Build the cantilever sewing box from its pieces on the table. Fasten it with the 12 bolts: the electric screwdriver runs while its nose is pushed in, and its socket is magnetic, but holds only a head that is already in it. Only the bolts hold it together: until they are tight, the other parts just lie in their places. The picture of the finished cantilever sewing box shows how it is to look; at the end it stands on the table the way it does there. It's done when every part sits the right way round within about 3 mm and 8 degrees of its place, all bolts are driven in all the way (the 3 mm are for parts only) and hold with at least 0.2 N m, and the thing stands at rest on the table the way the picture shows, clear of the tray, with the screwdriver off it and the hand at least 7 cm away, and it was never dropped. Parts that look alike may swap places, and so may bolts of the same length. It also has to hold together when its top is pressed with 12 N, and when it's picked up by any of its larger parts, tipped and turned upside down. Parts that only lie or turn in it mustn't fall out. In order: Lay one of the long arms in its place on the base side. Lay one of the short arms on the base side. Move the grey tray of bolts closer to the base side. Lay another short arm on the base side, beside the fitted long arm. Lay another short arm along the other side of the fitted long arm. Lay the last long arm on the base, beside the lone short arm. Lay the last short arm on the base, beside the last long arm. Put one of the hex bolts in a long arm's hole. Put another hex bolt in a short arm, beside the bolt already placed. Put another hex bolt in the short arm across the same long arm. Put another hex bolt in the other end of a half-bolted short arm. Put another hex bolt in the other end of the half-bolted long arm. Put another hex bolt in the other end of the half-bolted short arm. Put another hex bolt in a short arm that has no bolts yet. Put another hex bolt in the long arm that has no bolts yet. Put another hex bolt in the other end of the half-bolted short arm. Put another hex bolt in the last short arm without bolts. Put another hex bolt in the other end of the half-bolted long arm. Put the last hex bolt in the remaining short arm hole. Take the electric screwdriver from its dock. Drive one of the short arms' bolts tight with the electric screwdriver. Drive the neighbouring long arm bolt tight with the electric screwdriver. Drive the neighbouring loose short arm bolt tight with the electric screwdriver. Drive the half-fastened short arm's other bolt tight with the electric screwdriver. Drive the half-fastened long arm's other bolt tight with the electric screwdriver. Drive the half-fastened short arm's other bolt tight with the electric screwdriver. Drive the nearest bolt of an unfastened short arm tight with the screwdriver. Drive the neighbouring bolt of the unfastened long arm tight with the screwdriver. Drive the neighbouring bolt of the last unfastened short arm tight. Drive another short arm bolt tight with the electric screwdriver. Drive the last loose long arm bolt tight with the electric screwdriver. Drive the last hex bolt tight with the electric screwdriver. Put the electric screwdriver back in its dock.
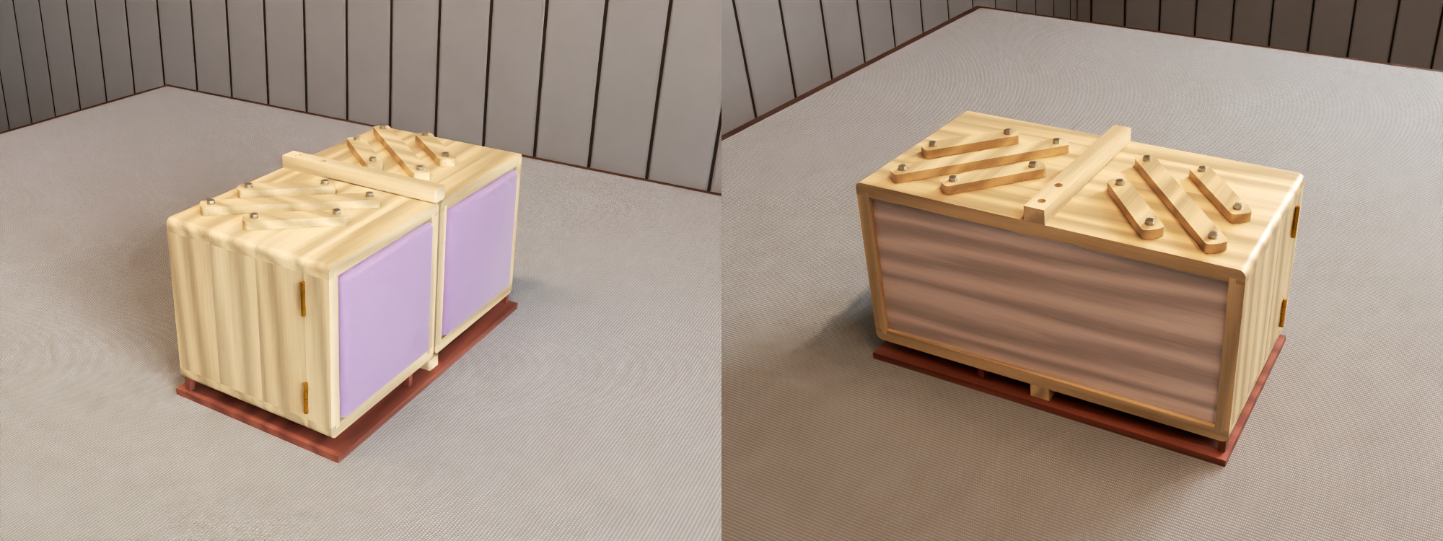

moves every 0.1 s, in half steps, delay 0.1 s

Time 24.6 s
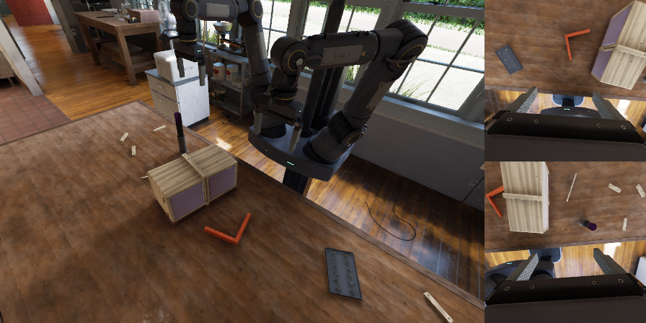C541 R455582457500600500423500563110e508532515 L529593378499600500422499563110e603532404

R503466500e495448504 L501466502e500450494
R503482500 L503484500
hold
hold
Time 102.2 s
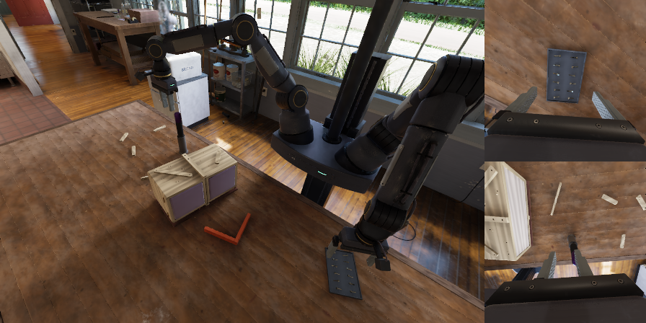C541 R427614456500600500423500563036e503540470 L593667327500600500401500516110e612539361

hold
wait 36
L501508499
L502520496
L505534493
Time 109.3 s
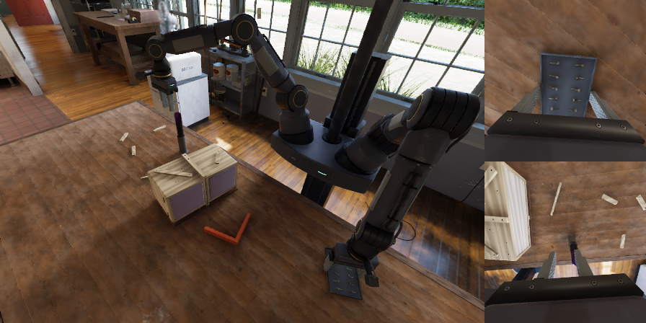C541 R427614456500600500423500563036e503540470 L593684325500600500401500517096e607552350

L500462506500504500500
L492438512499512501500
L484438525499524501500
L473454539500540500500
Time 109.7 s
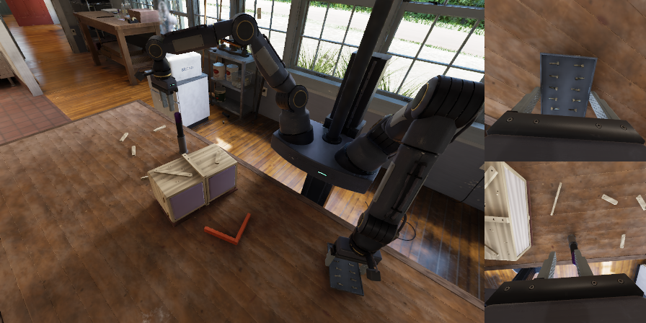C541 R427614456500600500423500563036e503539471 L592675327499600499403500526096e609545356

L465476555501552499500
L459488560500558500500
L458492567501564501500
L456492568501564501500
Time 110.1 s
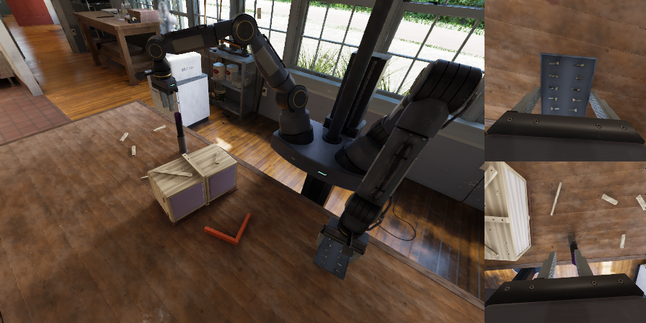C541 R427614456500600500423500563036e503540470 L585672337500600499418500558096e607542360

L456492568500564500500
L455494569500564500500
L455494567500564500500
L456496565501562501500
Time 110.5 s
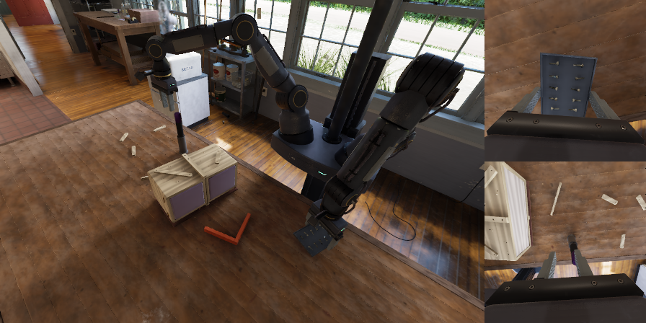C541 R427614456500600500423500563036e503540470 L574672353500600500459500591096e601541366

L456496565501562501500
L458494567500562500500
L459492568500564500500
L458494567500564500500
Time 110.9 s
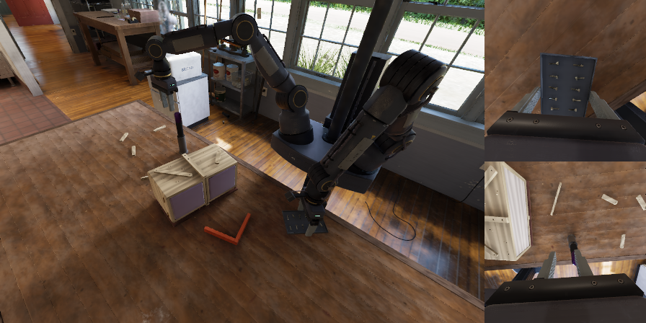C541 R427614456500600500423500563036e503540470 L566672365500600500498500600096e596541370

L456494565501564501500
L458494564501562501500
L462496560500556503500
L468500555499548501500
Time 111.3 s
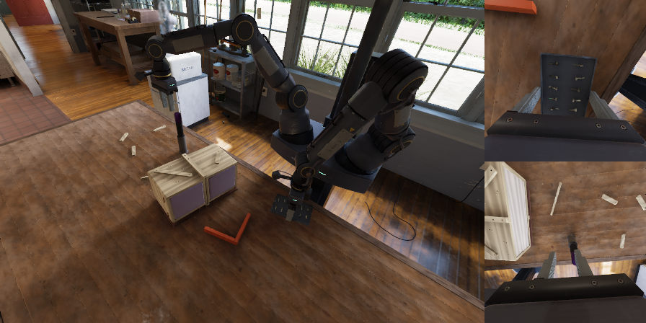C541 R427614456500600500423500563036e503540470 L555673380500600500547500588096e589543375

L478508541500536500500
L484522527500526500500
L492530512500514500500
L500530503
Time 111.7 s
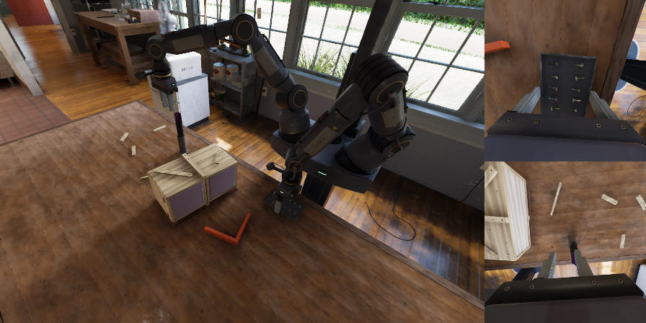C541 R427614456500600500423500563036e503540470 L551678387500600500564500577096e582547378

L501524501
L503516500
L501508501
L503504500
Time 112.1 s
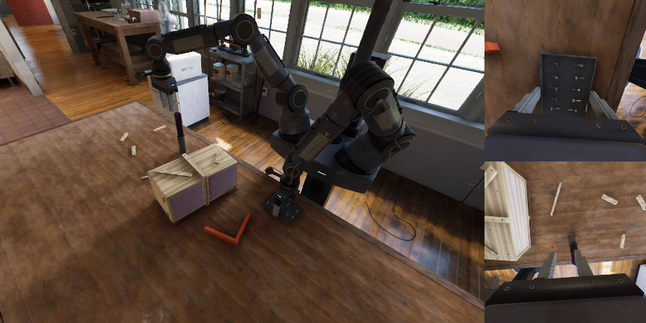C541 R427614456500600500423500563036e503539470 L551682387500600500564500577096e579550378

L503502500
hold
L503496500500502500500
hold
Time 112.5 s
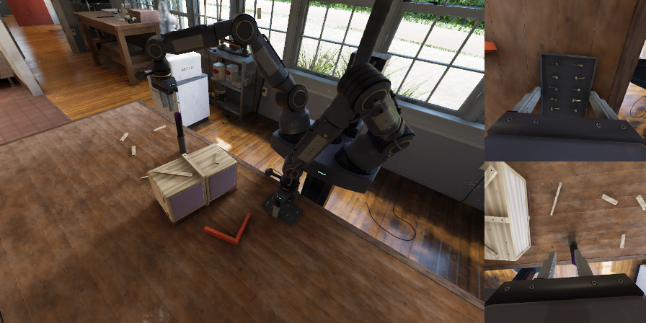C541 R427614456500600500423500563036e503539471 L551684387500600500564500577096e578552378

hold
hold
L503500500500500500514
hold
hold
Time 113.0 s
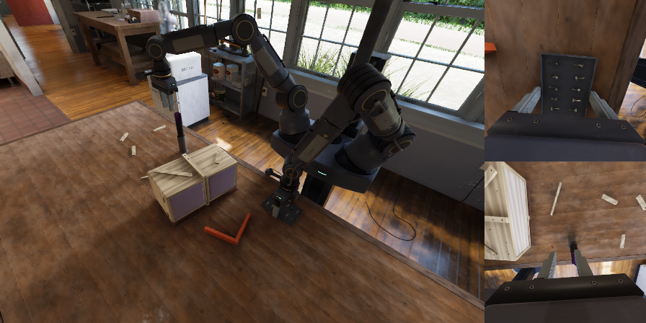C541 R427614456500600500423500563036e503539470 L551684387500600500564500576098e578552378

hold
hold
hold
L501494501
L501482501
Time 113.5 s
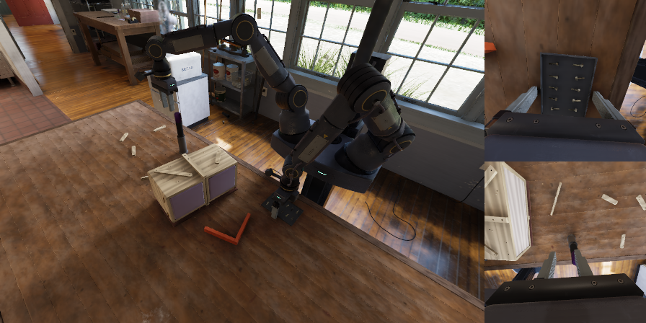C541 R427614456500600500423500563036e503540470 L551684387500600500564500577110e578552378

L503466497500496500460
L509448486500488500460
L519436473501478501460e556452491
L533430452500466500500
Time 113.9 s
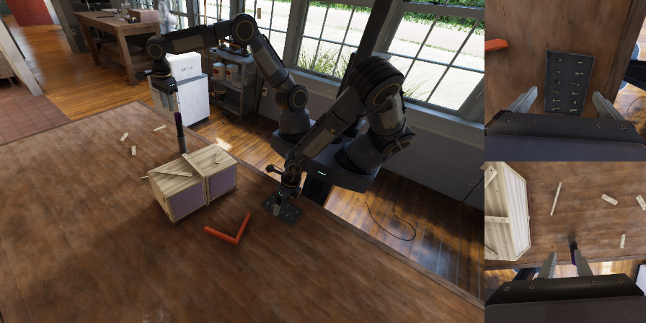C541 R427614456500600500423500563036e503540470 L552676385500600500560500580110e582547377

L543432440500458500460
L547434432500454500460
L547434429500454500460
L547434429500454500500
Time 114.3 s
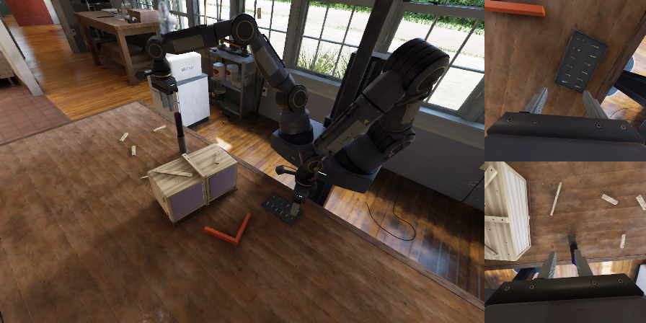C541 R427614456500600500423500563036e503540470 L561660370499600500530500596059e603535374

L545438433500454500500
L545436431499452499500
L544434432499452499500
L544434432500454500500
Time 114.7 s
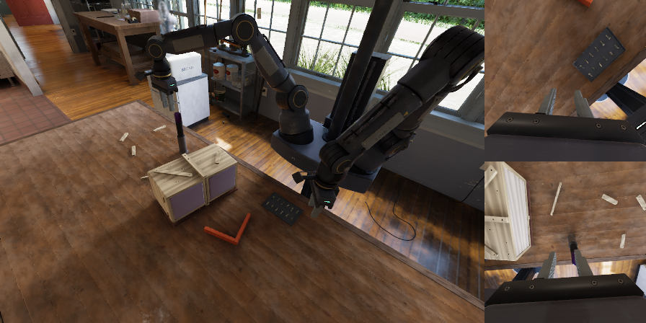C541 R427614456500600500423500563036e503540470 L570647356499600500496500600036e619529374

L547438432500454500500
L547438429500454500500
L546436428500452500500
L545436431500454500500
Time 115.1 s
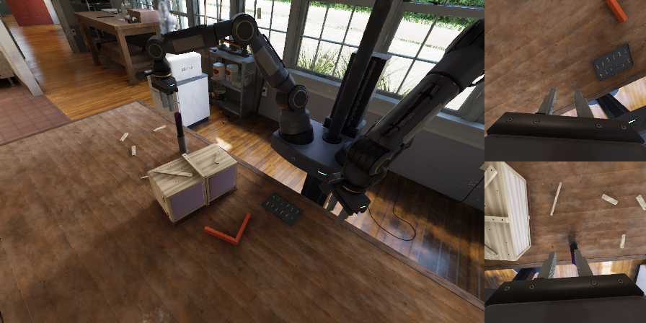C541 R427614456500600500423500563036e503540470 L579634342499600500464499593036e630526376

L548434431499454499500
L548434431499454499500
L545438433500456500500
L539448442500462500500
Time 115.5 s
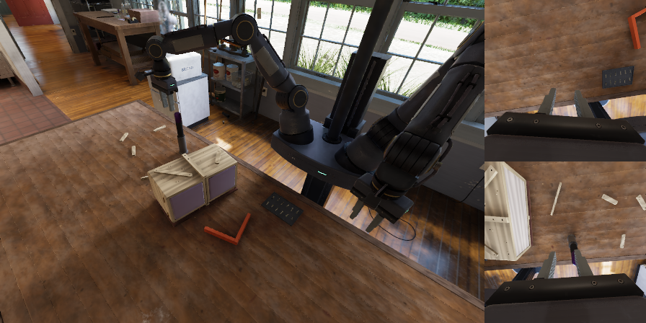C541 R427614456500600500423500563036e503540470 L588622329499600500438500579036e636525378

L533460452500470500500
L523470466500478500500
L514482480500486500500
L508490491
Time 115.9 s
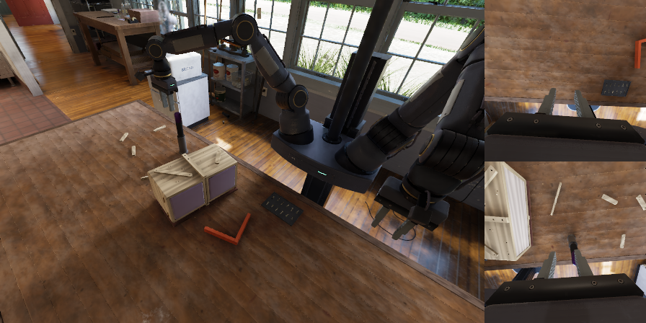C541 R427614456500600500423500563036e503540470 L594614320499600500423499564036e638525378

hold
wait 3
B500499500
B500494500
B500484500
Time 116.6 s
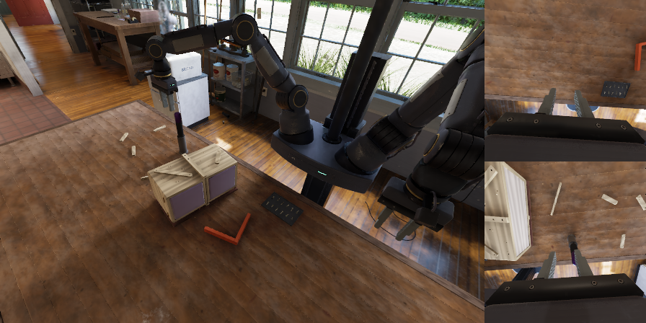C541 R427614456500600500423500563036e502540471 L594614319499600500423499564036e637525378

B500474500
B500464500
B500455500
B500446500
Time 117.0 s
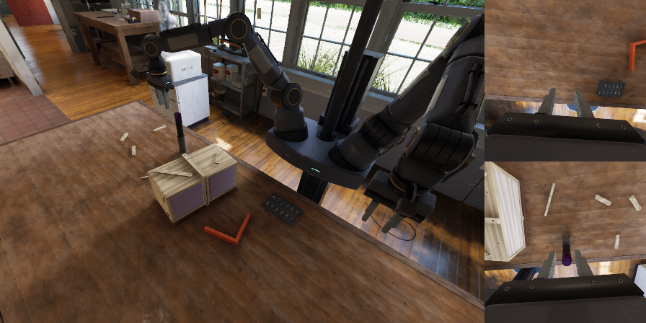C541 R420614462500600501423500563036e495540477 L586614325499600500423499564036e630525384

B500440500
L498498504 B500435500
B500432501
B501429501
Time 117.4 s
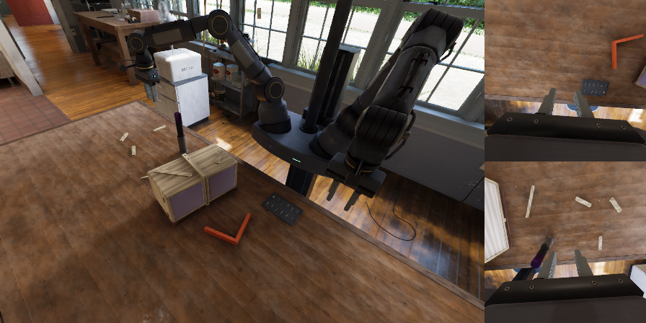C541 R401614478500600500423500563036e477540492 L568614341499600500423499564036e611525399

B501428500
B500429500
B500431500
B500435500
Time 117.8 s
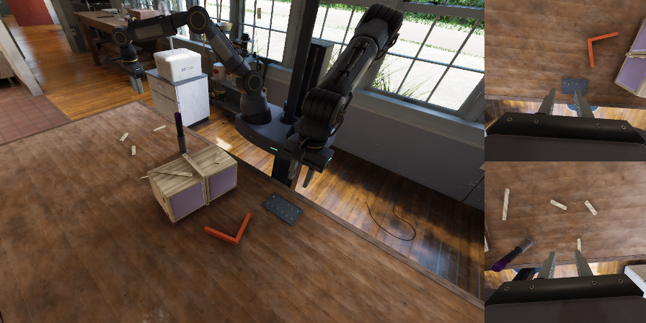C541 R378614496500600500423500563036e454540510 L545614359499600500423499564036e588525418

B500440500
B500448500
B500455500
B500465500
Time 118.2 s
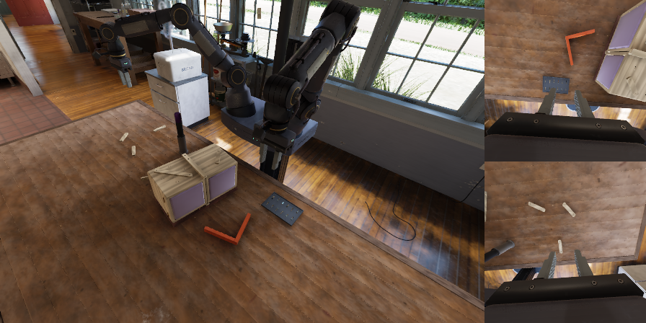C541 R357614513500600500423500563036e431540529 L523614377499600500423499564036e566525436

B500474500
B500484500
hold
hold
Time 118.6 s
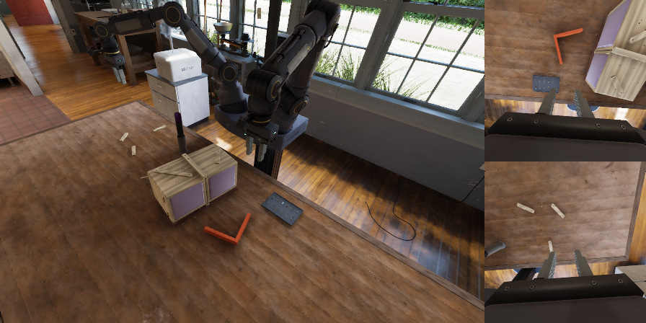C541 R349614520501600500423500563036e425539534 L516614383499600500423499564036e560525441

hold
hold
hold
hold
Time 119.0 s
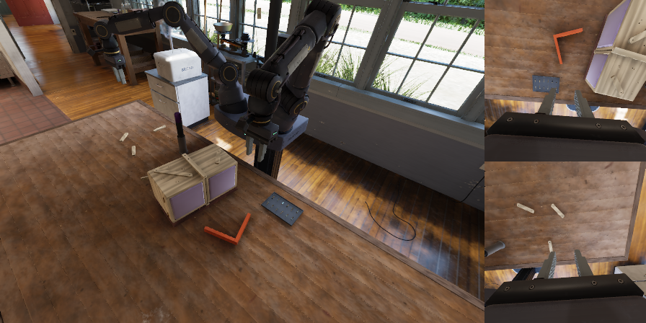C541 R350614519500600500423500563036e425540534 L516614383499600500423499563036e560525441

hold
hold
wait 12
R504504499500498500500
R508518493500494500500
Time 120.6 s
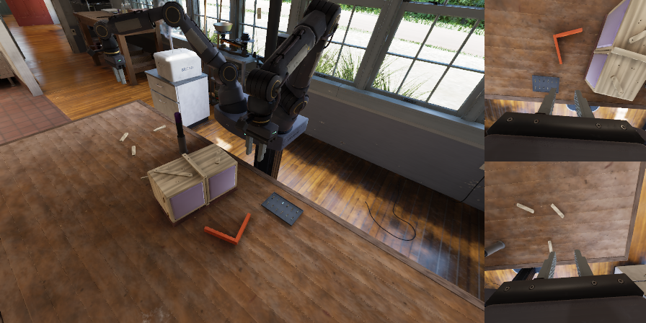C541 R350615519500600500422500563036e425540534 L516614383499600500423499564036e560525441

R514538485500486500500
R520566480500478500500
R524590473500472500500
R528600468500468500500
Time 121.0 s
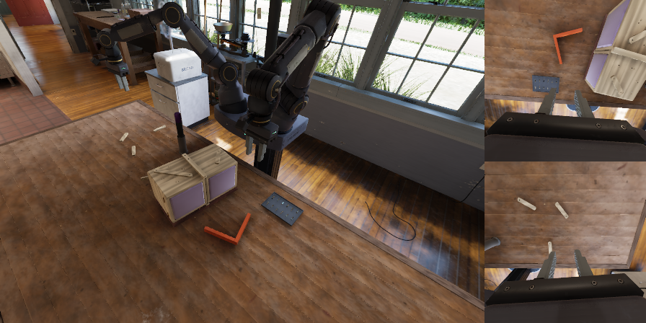C541 R353628515501600501414500551036e424541532 L516614383499600500423499564036e560525441

R528598465498466501500
R528598465498466501500
R529600466500466500500
R528598465500466500500
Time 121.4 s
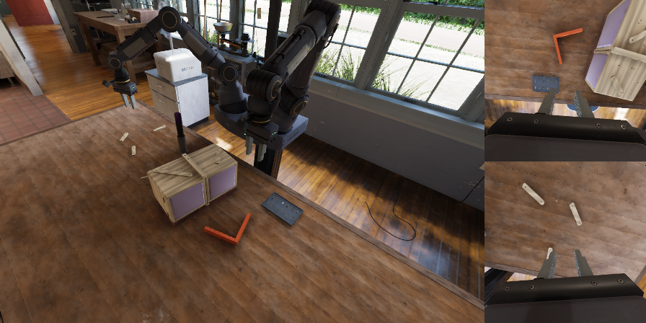C541 R358646509500600500405500532036e421544530 L516614383499600500423499564036e560525441

R526592466498468501500
R528590468498470501500
R524580473500472500500
R518562479500478500500
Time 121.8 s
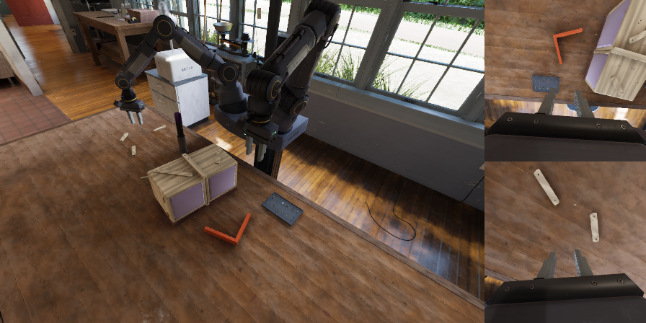C541 R364668501501600500400501507036e414554524 L516614383499600500423499564036e560525441

R512540487498488501500
R506516495500496503500
hold
R500496500500500500500
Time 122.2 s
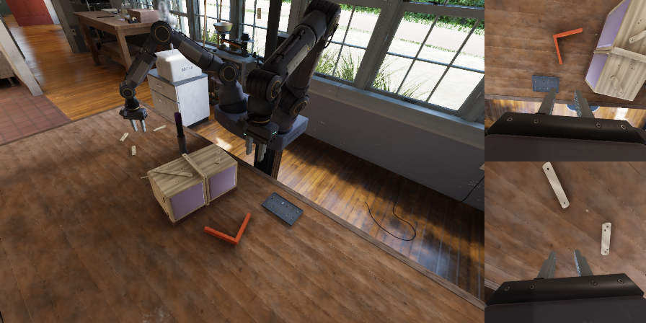C541 R365674499500600500400500501036e412556523 L516614383499600500423499564036e560525441

R501498502
R501498502
hold
hold
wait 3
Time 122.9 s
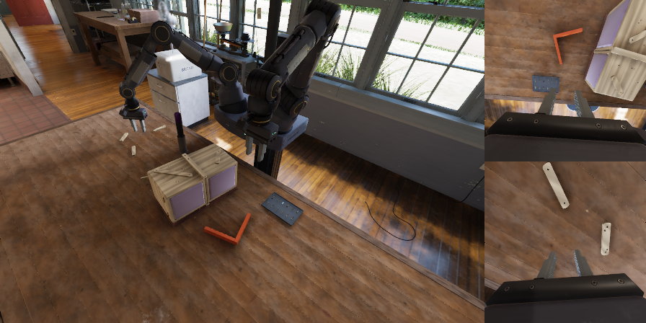C541 R365673499500600500400500501036e412556523 L516614383499600500423499564036e560525441

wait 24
R492500497
R475502493500498500500
R451504484
R427504474500498500500
R416506468
